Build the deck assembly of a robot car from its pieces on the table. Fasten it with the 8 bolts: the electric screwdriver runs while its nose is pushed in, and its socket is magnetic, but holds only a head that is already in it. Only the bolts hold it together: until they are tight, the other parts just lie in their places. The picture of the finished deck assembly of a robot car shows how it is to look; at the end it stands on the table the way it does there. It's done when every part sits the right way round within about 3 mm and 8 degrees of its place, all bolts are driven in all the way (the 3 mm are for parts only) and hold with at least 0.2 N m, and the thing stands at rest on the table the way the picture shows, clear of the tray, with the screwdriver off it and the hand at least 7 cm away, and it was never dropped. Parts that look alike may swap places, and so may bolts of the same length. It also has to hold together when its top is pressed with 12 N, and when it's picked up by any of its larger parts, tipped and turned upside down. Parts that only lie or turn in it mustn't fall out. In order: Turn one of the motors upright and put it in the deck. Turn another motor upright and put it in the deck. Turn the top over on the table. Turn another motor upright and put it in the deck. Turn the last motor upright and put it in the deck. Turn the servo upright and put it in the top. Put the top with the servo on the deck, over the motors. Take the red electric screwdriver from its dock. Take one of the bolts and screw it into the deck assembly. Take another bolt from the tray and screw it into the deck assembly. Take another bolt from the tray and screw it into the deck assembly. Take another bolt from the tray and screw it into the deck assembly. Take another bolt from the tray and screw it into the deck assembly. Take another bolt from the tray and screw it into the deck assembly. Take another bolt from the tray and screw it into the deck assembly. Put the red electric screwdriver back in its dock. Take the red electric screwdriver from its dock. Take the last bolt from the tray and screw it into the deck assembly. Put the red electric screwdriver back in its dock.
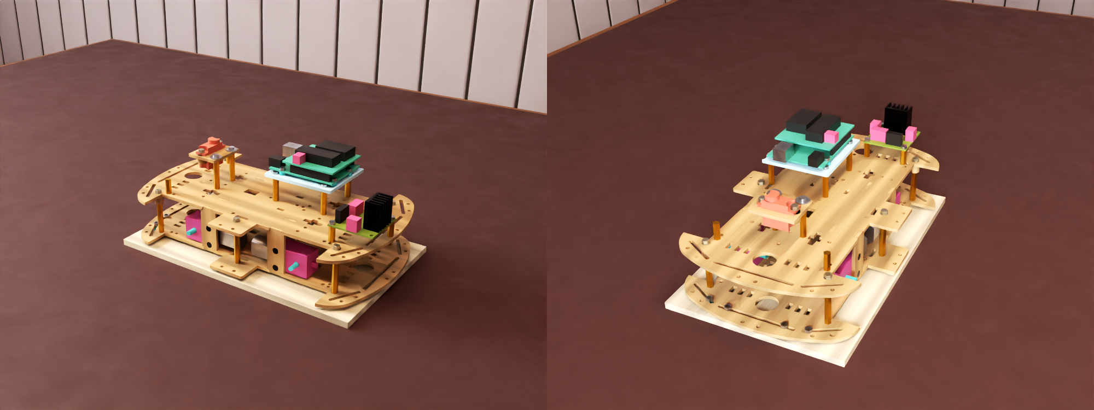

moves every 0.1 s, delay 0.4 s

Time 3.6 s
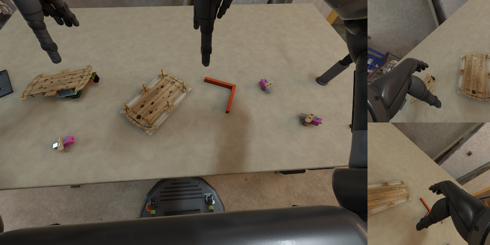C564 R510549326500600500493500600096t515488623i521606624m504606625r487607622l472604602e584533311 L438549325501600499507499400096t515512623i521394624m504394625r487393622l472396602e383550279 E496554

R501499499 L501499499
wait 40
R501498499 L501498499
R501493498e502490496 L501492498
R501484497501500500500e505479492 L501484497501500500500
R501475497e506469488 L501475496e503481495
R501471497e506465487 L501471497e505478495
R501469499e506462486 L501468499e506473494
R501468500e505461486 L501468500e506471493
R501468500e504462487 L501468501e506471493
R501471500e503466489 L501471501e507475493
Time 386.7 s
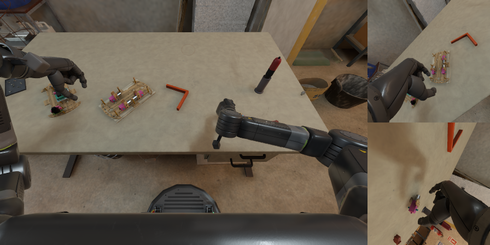C558 R556631346577553535445529578054t515500624i515595625m506543574r490540566l479539559e607590287 L418582332501600499484500401023t515479624i516426626m506456574r490459566l479461560e387595270 E500555

R513517502
R511513503
R510510503
R506504502
hold
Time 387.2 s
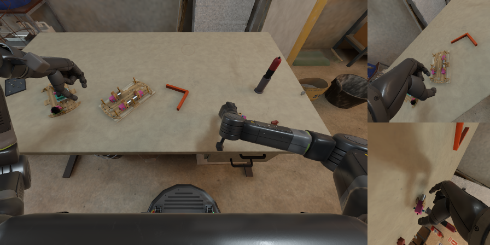C558 R560637347577553536444529577054t515500624i515595625m506543574r490540566l479539559e609591284 L418582332501600499484500401023t515479624i516426626m506456574r490459566l479461560e387595270 E500555

R501500500
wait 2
Ri501500500
Rt500505500i501495500
Ri500495500
Rt500505500i500495500
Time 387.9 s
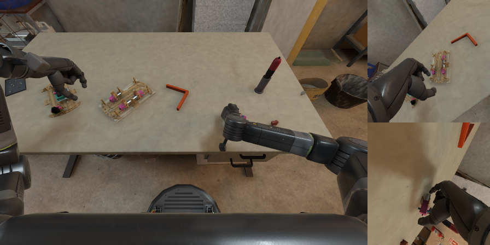C558 R564641348577553537443529577054t515500624i515594625m506543574r490540566l479539559e611591282 L418582332501600499484500401023t515479624i516426626m506456574r490459566l479461560e387595270 E500555

Rt500505500i500495500
Rt500505500i500495500
Rt500504500i500495500
Rt500504500i500495500
Rt500499500i500495500
Rt500504500
Rt500511500i501489500m500500497r500500498l500501498
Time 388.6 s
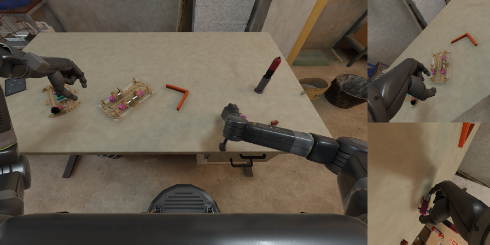C558 R564641348577553536444529577042t515507624i515586625m506543574r490540566l479539559e611591282 L418582332501600499484499401023t515479624i516426626m506456574r490459566l479461560e387595270 E500555

Rt501519498i502484498r500500497l501500497
Rm500500497r500500497l501501497
Rt501519498i501482498m500500497r500500497l501501498
Rm500500497r500500497l500500498
Rt501518498m500500497r500500497l500500498
R501494500497499504500m500500497r500500497l500500498e506491501
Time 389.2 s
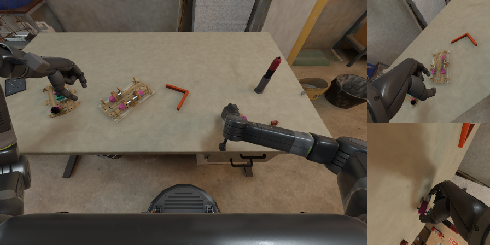C558 R564641348577553536444529577038t515510625i515582626m506543571r490540564l479539557e611591282 L418582332501600499484500401023t515479624i516426626m506456574r490459566l479461560e387595270 E500555

R503488501493499508500m500500497r500501497l500501498
R505486502488500513500m500500497l500501498
R504491501485500517500m500501498r500501498l500501498
R504493501483500519500m500501498
R505493502483500519500r499501499l500501499
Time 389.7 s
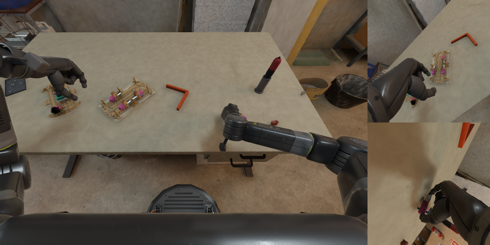C558 R564641348576555536443529576038t515510624i515582625m507543567r490540559l479540554e612590282 L418582332501600499484499401023t515479624i516426626m506456574r490459566l479461560e387595270 E500555

R505493503483501520500m500501499
R504494503483501520500r500502499
R504495503483500520500
R504497503483500519500
R505498503483500519500
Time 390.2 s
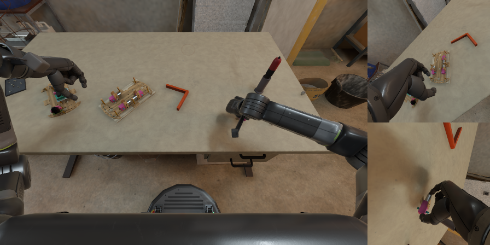C558 R565637348557580519434531568038t515511624i515582625m507544563r490541557l478541551e619581280 L418582332501600499484500401023t515479624i516426626m506456574r490459566l479461560e387595270 E500555

R504500502483500520500
R504501502483500520500
R503502502483501519500
R503503503483501519500
R504504503483500519500
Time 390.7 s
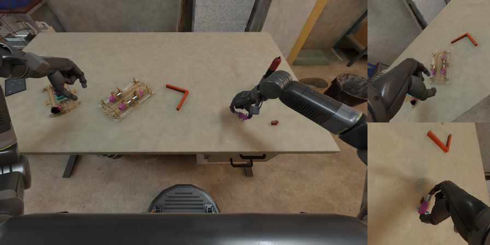C558 R566636349527596491425527560038t515511624i515582625m506545563r490543556l478542551e621577280 L418582332500600499484500401023t515479624i516426626m506456574r490459566l479461560e386595270 E500555

R504504503483500519500
R503504503484500519500
R502506502489500513500
R501507500494500507500t500517498
R500505499
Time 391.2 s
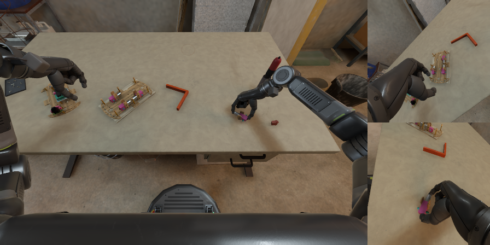C558 R566637349494592462417517554038t515511624i515582625m506545563r490543556l478542551e615581285 L418582332500600499484499401023t515479624i516426626m506456574r490459566l479461560e386595270 E500555

hold
hold
hold
hold
hold
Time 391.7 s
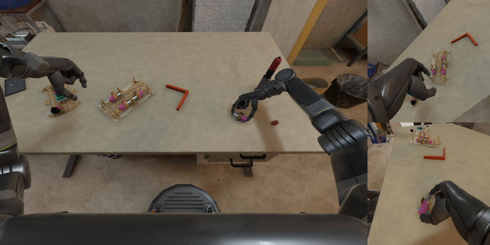C558 R567639350476581447415509552038t514511624i515582625m506545563r490543556l478542551e607585291 L418582332500600499484499401023t515479624i516426626m506456574r490459566l479461560e386595270 E500555

hold
Rt502518499
hold
Rt502518498
hold
Rt501518498
hold
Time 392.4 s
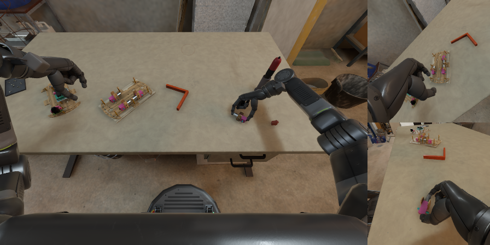C558 R567639350477582447415509552038t515510624i515582625m506545563r490543556l478542551e607585291 L418582332500600499484499401023t515479624i516426626m506456574r490459566l479461560e386595270 E500555

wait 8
Rt500513499i501487499
Rt500504500i500496500
Rt500499500i500501500
Rt500499500i500501500
Rt500499500i500502500
Rt500498500i500502500
Rt500494500i500506500m500499502r500499502l500499501
Rt500490500i500510500m500499506r500498504l500498504
Rt500492500m500498507r500497505l501497504
Rm500499507r500499506l501499505
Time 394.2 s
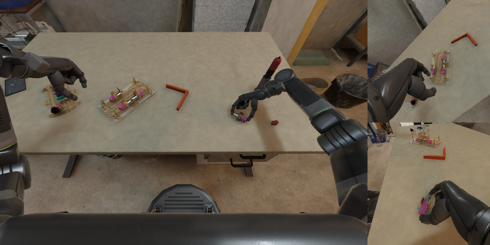C558 R567640350477581447415509552042t515508624i515585625m506545563r490543556l478542551e607585291 L418582332500600499484499401023t515479624i516426626m506456574r490459566l479461560e386595270 E500555

Rm500500505l500500503
Rm500501504r500501503l500500503
Rt500501500r500500502
Rm500500501r500499502l500500502
hold
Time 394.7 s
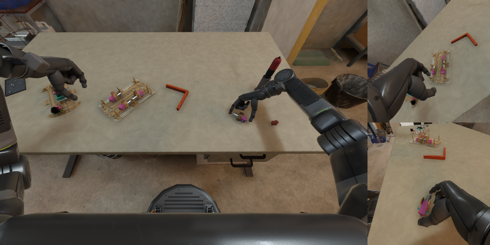C558 R566640350477581447415509552056t515498624i515595626m506543571r490540563l479539556e607585291 L418582332500600499484499401023t515479624i516426626m506456574r490459566l479461560e386595270 E500555

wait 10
R501498500
R503488504
R504477508t500502500i500499500
R503474507t500505500i500496500
R502479502501503499500
R502486497502512495500t500504500i500496500e523491482
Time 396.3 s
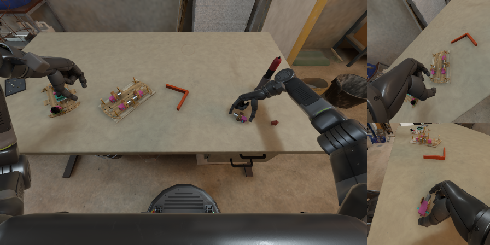C558 R567639350477581447415509552056t515499624i515595626m506544574r490540566l478539559e607585291 L418582332500600499484499401023t515479624i516426626m506456574r490459566l479461560e386595270 E500555

R502491495504522490500t500504500i500496500
R501493493505528488500t500504500i500496500
R500493493506529488500t500504500i500496500
R500494493505529488500t500504500i500496500
R499494494505529488500t500504500i500496500
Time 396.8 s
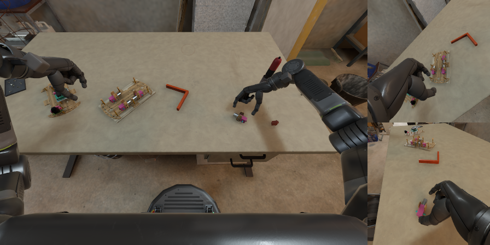C558 R568630352475584451421512561048t515504624i515590626m506544574r490540566l478539559e611580289 L418582332501600499484499401023t515479624i516426626m506456574r490459566l479461560e387595270 E500555

R499494494505530488500t500503500i500496500
R498494494506529488500t500503500i500496500
R498494494506529488500t500503500i500496500
R499494494505529488500t500503500i500495500
R500494495505530488500t500503500
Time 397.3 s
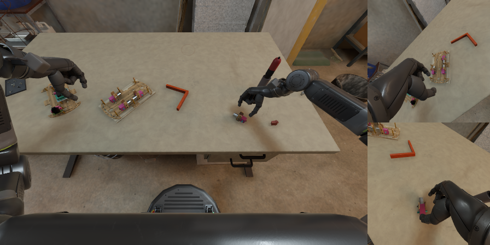C558 R568628351476593473464518592038t515510624i515583626m506544574r490540566l478539559e626574274 L418582332500600499484499401023t515479624i516426626m506456574r490459566l479461560e386595270 E500555

R499495495505530487500t500504500i500496500
R499495496506530487500t500504500
R499494496505528488500t501500500
R499496497503519492500t501505499i501493499m500500499
R499498499501508496500t501512498i502487498m500500497r500500497l500500497
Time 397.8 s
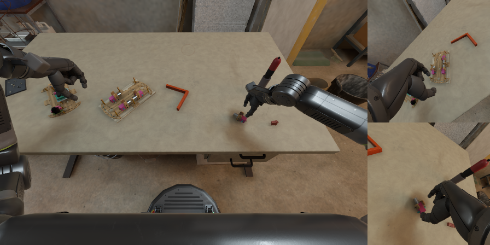C558 R568625349487599492517510598031t515515624i515577626m506544574r490540566l478539559e628572271 L418582332500600499484499401023t515479624i516426626m506456574r490459566l479461560e386595270 E500555

Rt500502500i500501500m500500501r499500500l501500500
Rr500500501
Rl500500502
hold
hold
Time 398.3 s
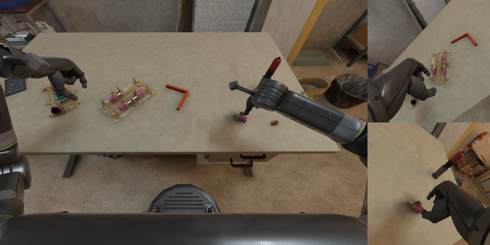C558 R569624348500600501549499587016t516524623i516566624m507544572r490540564l478539558e622578278 L418582332500600499484499401023t515479624i516426626m506456574r490459566l479461560e387595270 E500555

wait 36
R500501500500501500500
R497508501500506500500
R494516502500510500500t500501500i500499500e488510511
R494520502500510499500
R496518503500507499500i499500500
R497517501i500499500
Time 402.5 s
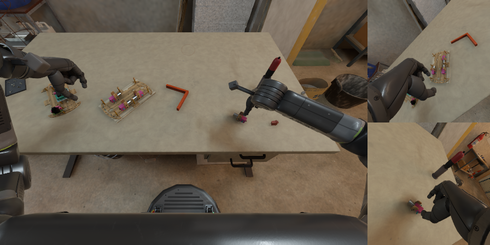C558 R569624349500600501549500587024t515520624i515574625m507544575r490540566l479539560e621578278 L418582332500600499484500401023t515479624i516426626m506456574r490459566l479461560e387595270 E500555

R499514500
R500509499
hold
hold
hold
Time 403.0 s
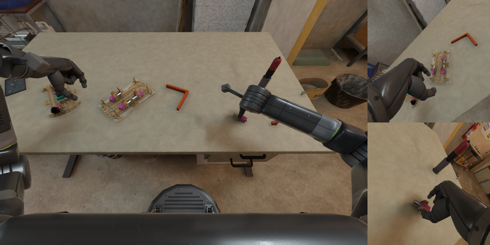C558 R566633350501600500560499580023t515521624i515573625m507544575r490540566l479539560e616583282 L418582332500600499484499401023t515479624i516426626m506456574r490459566l479461560e387595270 E500555

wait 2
Rt500505500i500495500
hold
Rt500504500i500495500
Rt500504500i500495500
Ri500495500
Rt500504500i500495500
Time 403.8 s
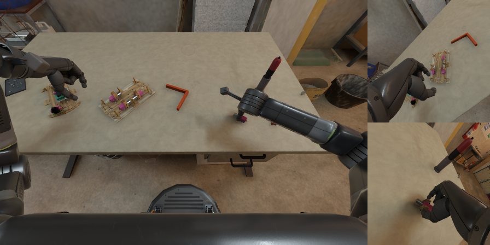C558 R566635350501600500560499580019t515523624i515570625m507544575r490540566l479539560e616584282 L418582332500600499484499401023t515479624i516426626m506456574r490459566l479461560e387595270 E500555

Rt500504500i500499500
Rt500503499i501496499m500500499
Rt500506498i501491497m500500497r500501498l500500498
Rt501510497i502487496r500500497l501500497
Rm500500497
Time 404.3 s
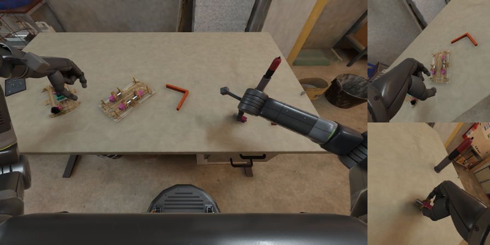C558 R566635350501600500560499580012t515528625i515565626m507544575r490540566l479539560e616584282 L418582332500600499484499401023t515479624i516426626m506456574r490459566l479461560e387595270 E500555

Rt501511497m500500497r500500497l501501497
Rm500500497r500500497
Rm500500497r500500497l500500498
Rm500500497r500500497l500500498
Rm500500497l500500498
